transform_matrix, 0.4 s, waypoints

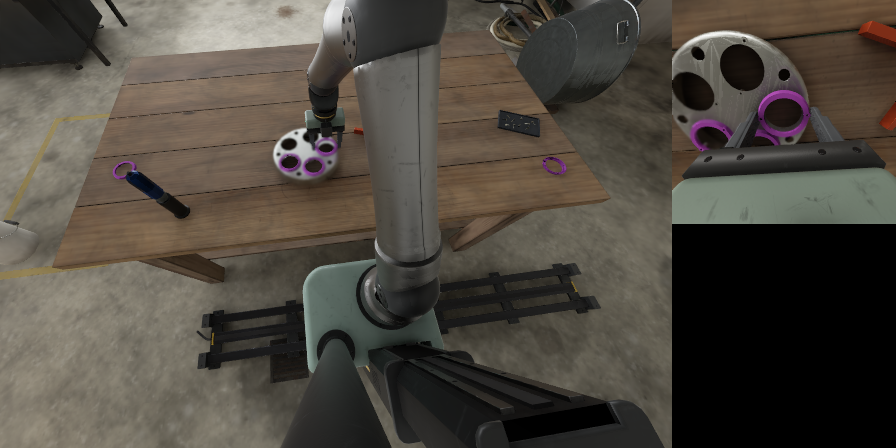R 532 103 58, 0 0 -100, 0 -100 0, 74. Base. Camera -9 142 632, 40 -5 -91, -13 -99 0
matrix: 1.000 -0.004 0.002 0.532 -0.004 -1.000 0.003 0.103 0.002 -0.003 -1.000 0.058; gripper: 0.074
base: 0.000 0.000 0.000

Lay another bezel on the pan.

matrix: 1.000 -0.012 0.001 0.532 -0.012 -1.000 -0.005 0.105 0.001 0.005 -1.000 0.052; gripper: 0.071
